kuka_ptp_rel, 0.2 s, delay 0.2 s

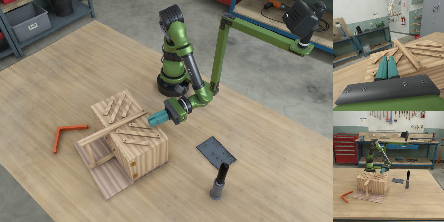R joints -28 27 34 128 -137 114 -68, 367 186 966, 90 -41 -12, -41 -91 0, 6. Camera 813 622 1745, -50 -41 -76, -63 77 0

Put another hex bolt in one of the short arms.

PTP_REL {A1 -0.09, A2 0.18, A3 -0.09, A4 0.01, A5 -0.11, A6 0.10, A7 0.11}
GRIP(0.1)
